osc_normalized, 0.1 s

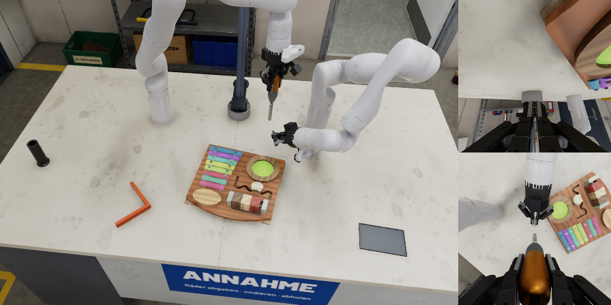R 178 132 317, 0 1 -100, 76 -65 -1, 34. L 203 165 88, -59 -55 -59, 65 -76 5, 4. Camera 1191 88 1103, -65 -7 -75, -11 99 0

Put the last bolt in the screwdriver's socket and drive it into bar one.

[-0.010, 0.013, -0.031, 0.002, -0.004, 0.004, 1.00, -0.018, 0.015, 0.003, -0.044, 0.084, 0.029, 1.00]
